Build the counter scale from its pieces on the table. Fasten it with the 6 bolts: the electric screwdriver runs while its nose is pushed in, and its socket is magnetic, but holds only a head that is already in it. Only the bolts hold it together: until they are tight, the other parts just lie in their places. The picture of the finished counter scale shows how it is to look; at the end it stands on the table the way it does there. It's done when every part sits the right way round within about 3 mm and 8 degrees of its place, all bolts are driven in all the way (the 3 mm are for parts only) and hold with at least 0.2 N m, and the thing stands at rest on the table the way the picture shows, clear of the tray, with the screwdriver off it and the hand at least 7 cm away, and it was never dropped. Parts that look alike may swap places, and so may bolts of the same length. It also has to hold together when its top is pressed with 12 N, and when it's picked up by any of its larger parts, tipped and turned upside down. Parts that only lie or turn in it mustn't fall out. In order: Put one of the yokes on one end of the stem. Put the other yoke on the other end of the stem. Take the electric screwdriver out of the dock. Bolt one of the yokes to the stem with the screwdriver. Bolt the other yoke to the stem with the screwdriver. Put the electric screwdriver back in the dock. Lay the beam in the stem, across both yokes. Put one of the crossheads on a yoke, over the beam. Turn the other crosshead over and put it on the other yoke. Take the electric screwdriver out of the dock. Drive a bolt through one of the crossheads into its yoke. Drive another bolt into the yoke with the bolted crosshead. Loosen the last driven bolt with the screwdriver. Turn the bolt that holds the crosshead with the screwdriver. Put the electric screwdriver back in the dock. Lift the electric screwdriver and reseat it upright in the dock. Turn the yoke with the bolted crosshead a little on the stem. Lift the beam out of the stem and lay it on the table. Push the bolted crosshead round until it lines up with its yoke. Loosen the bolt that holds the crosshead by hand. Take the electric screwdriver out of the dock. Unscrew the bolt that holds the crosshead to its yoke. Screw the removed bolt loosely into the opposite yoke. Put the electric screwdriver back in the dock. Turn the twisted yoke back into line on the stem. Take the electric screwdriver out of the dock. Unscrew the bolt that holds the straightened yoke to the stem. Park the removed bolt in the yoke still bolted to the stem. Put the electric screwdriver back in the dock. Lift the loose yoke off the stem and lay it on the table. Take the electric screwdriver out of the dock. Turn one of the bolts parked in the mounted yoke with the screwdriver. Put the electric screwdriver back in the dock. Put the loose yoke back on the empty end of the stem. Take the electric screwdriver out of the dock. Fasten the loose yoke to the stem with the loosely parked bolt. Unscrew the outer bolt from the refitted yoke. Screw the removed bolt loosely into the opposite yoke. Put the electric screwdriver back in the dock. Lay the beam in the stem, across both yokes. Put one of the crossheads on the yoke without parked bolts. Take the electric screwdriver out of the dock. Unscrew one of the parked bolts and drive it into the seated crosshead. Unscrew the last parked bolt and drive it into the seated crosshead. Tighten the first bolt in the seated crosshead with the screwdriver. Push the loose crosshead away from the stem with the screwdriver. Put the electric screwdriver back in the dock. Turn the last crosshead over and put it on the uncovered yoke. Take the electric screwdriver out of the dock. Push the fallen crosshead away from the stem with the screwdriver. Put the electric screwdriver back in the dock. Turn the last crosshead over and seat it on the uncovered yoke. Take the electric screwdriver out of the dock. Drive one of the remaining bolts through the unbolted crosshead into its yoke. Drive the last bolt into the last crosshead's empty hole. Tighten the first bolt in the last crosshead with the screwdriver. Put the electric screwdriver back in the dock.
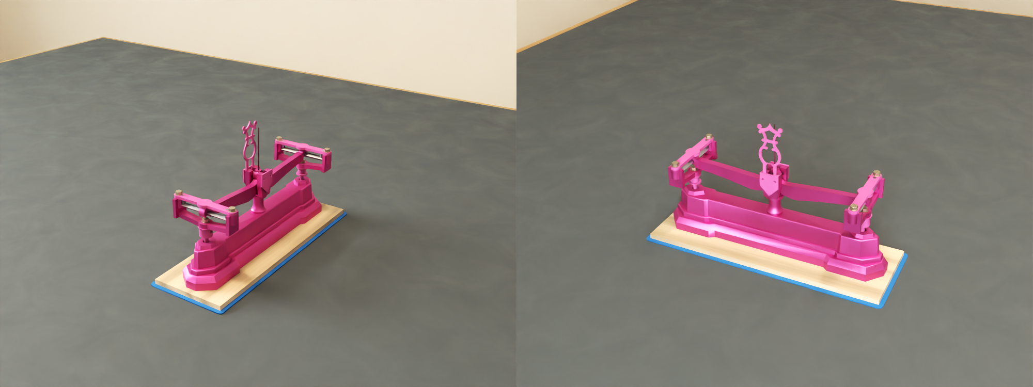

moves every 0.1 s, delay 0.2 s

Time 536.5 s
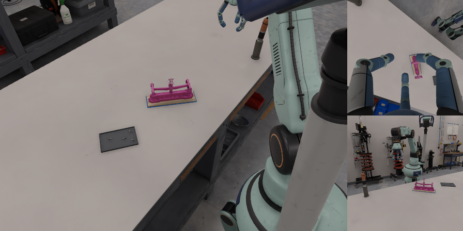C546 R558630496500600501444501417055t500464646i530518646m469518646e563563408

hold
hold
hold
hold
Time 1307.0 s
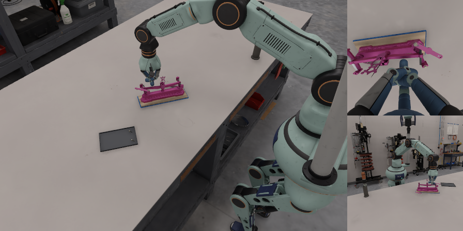C546 R472691478500600500406500533022t500518633i470486621m502494644e543591444

R499494500t500478512
R499495500t500483507i531515519m496509500
R499496501t500485504i527514515m498507499
R499496501t500489502i527514513m499505498
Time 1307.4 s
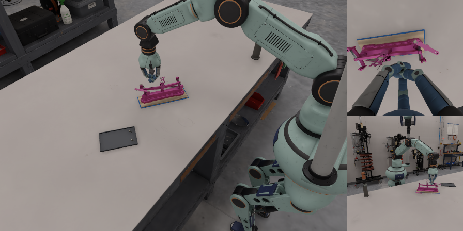C546 R472688478500600500406500533006t500502643i482491632m488499649e544590444

R499497500t500490500i526513511m496503499
R499497500t500495500i517509507m498501499
R500497500t500490500i512507502m494504500
R500497500t500490500i510505500m492505500
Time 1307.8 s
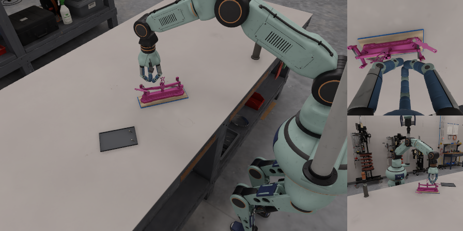C546 R471687478500600500406500533013t500485646i511506646m486507647e544589444

R499498500t500490500i509505500m492505500
R499499500t500494500m494504500
Rt500496500
Rt500497500
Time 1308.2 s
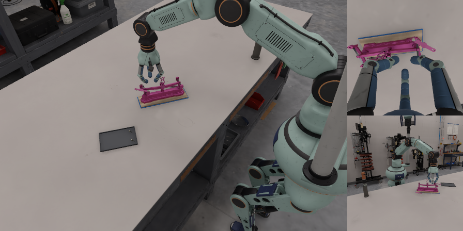C546 R471685478500600500406500533035t500474647i522513647m478512647e544589444

Rt500497500
Rt500496501
hold
hold
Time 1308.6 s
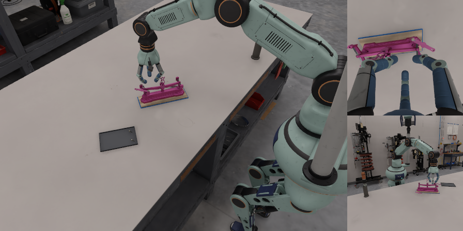C546 R471685478500600500406500533039t500473646i524514647m476514647e544589444

hold
hold
hold
hold
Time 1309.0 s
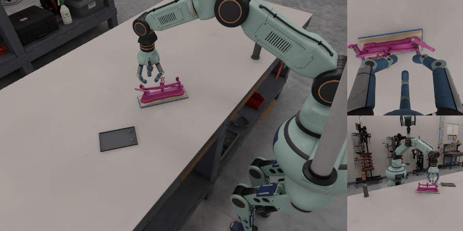C546 R471685479500600500406500533039t500472646i524514647m476514647e544589444

Rt500496501
hold
hold
hold
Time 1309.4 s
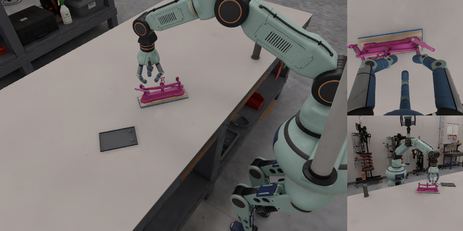C546 R471685479500600500406500533039t500472646i524514647m476514647e544590444

R501499500
hold
R501498500
R501498500
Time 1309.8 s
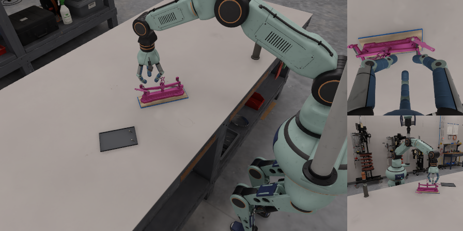C546 R471685479500600500406500533040t500472647i524514647m476514647e544590444

R501498500
hold
R500499500t500499501
hold
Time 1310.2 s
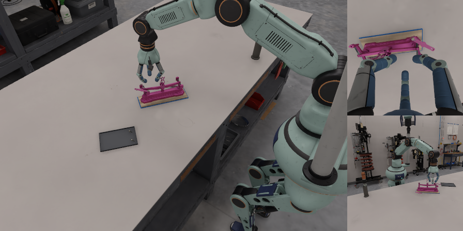C546 R471684479500600500406500533041t500470647i524514647m476514647e544589444

Rt500501500
hold
Rt500502499
hold
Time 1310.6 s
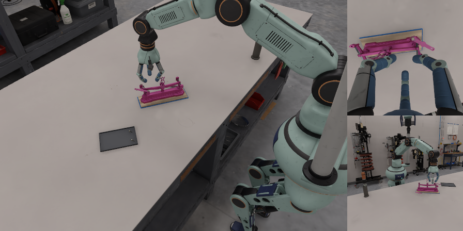C546 R471684479500600500406500533041t500470648i524514647m476514647e544589444

hold
hold
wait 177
R500498500
R500495499
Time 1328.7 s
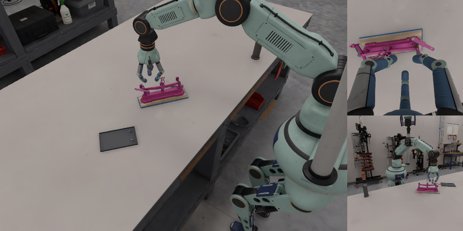C546 R471684479500600500406500533040t500471647i524514647m476514647e544589444

R500491499
R501487500i501501500m499500500
R501484501
R501483502t500494500i506504500m494503500
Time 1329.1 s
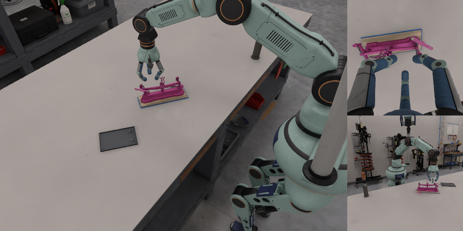C546 R471680478500600500406500533040t500471647i524514647m475514647e545587443

R502485506t500493500i507504500m494504500
R505488510i505503500
R508493515t500486500i513507500m488507500
R510496519t500494500i505503500m495503500
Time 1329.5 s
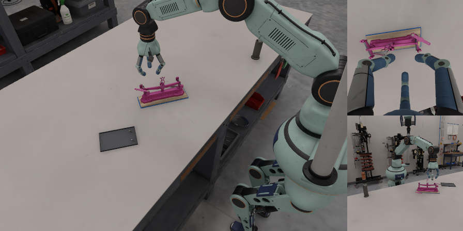C546 R472674481500600500406500533054t500465647i530518647m470517647e547584444

R511498521t500486500i513507500m487508500
R512499522t500495500i505503500m495503500
R511499520t500485500i514508500m486508500
R510499518t500495499i505503499m495503499
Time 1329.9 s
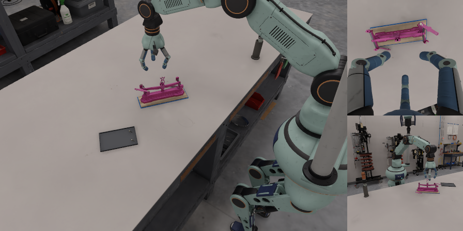C546 R476673489500600500406500533077t500453647i540523647m460523647e549584447

R507500512t500485499i513507499m487508499
R504500507t500477500i520511500m480511500
R501500503t500476500i522512500m478512500
Ri514508499
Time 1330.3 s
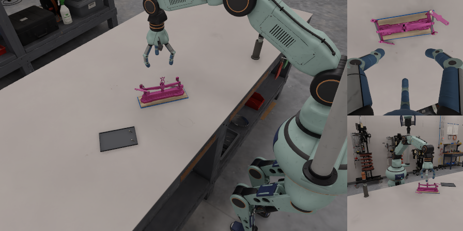C546 R480672496500600500406500533116t500433647i557533647m443533647e551584450

Rt500494499
Rt500498500
hold
hold
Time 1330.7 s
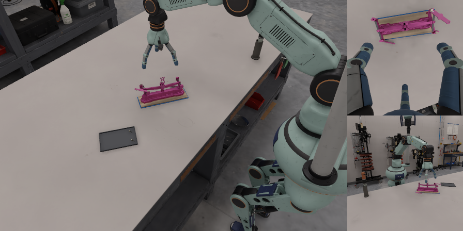C546 R480672496500600500406500533142t500418646i570540646m429541647e551585450

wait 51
R501500499
R501500496
R501501492
R502501487
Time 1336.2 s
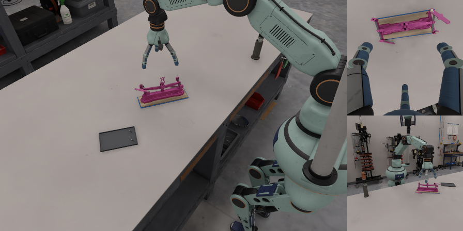C546 R480672495500600500406500533142t500417647i570540646m429541647e551584450

R503501483
R503501481
R503502479
R504502478
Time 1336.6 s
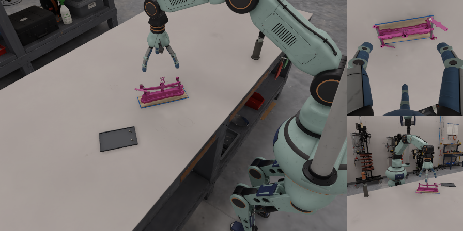C546 R482673489500600500406500533142t500417647i570540646m429541647e552579447

R504502480
R503502483
R503502486
R502501491
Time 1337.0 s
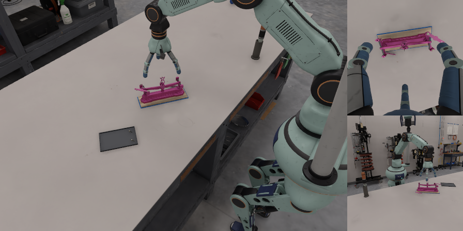C546 R483674481500600500406500533142t500417647i570540646m429541647e553575443

R501500495
hold
hold
hold
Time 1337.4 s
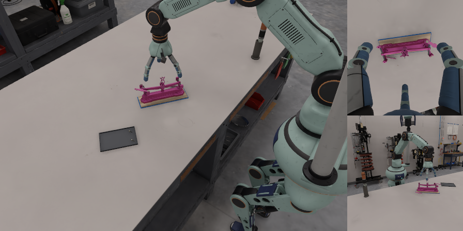C546 R484674477500600500406500533142t500417647i570540646m429541647e554573441

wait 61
R499500500500501500500t500509500i492496500m507496500
R498500500500504500500t500513500i489494500m510494500
R496501501500509500500t500511500i490494500m509495500
R492501502500515500500t500508499i490494499m509495499
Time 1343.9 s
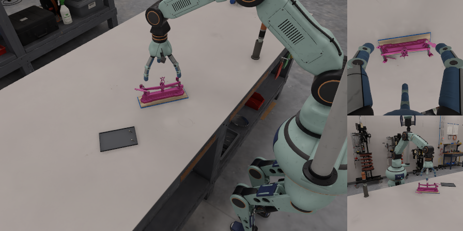C546 R483674477500600500407500536131t500426647i563536647m436537647e553573441

R489501502500521500500t500506500i490494500m509495500
R486500503500526501500t500505500i490494500m509495500
R486502503500528501500t500506500i489494500m510495500
R486503503499529500500t500507500i489494500m510495500
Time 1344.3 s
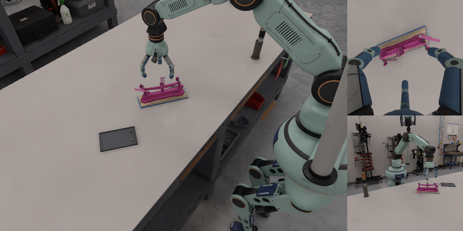C546 R479674478500600500422500563107t500435647i551529647m447530647e551577442

R486505502499529500500t500508500i489494500m510495500
R487507503500525501500t500509500i489494500m510494500
R490510503500521500500t500509500i490494500m510494500
R494513501500514500500t500509500i490494500m510494500
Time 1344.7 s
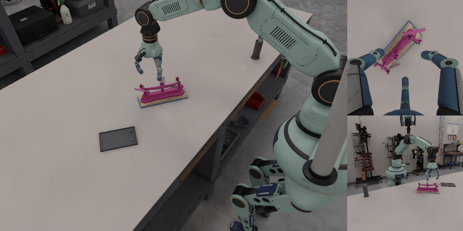C546 R473676479500600500455500589081t500445647i538522647m459524647e547584443

R496515500500508500500t500510500i490494500m511494500
R499515500500504501500t500512500i490494500m511493500
R500516500t500512500i491495500m511493500
R500516500t500512500i496497500m505497500
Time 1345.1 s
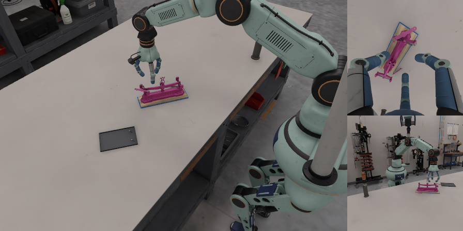C546 R471683479500600499469500595054t500458647i526515647m472517647e544589444

R499515500t500513500i497498500m505497500
R500511500t500504500i498499500m503498499
R501509500t500509496i486492494m515491493
R500505500t500517492i477487486m524486486
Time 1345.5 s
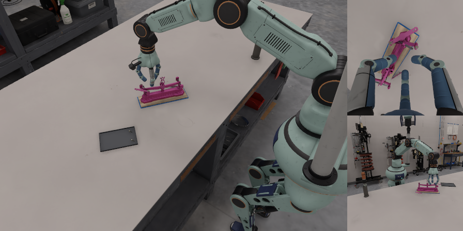C546 R471689479499600499469500595034t500472647i520512647m479512647e543592444

R500503500t500519492i477487486m524487486
Rt500510496i489494493m511494493
Rt500490506i514511508m486511508
Rt500489507
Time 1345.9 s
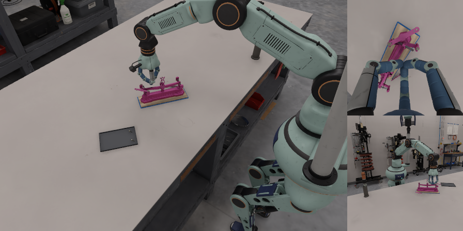C546 R471691479499600499469500595000t500488640i506500638m495501638e543592445

Rt500491505
hold
hold
hold
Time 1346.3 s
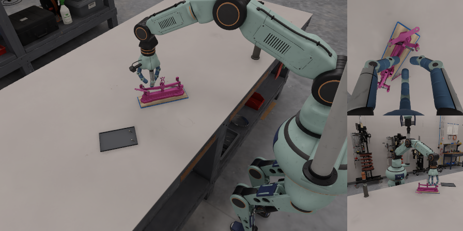C546 R471691479499600499469500595029t500477647i519511646m481511646e543592445

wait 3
R500501500
R500502500
R500502500
R500502500501500499500
R500502500
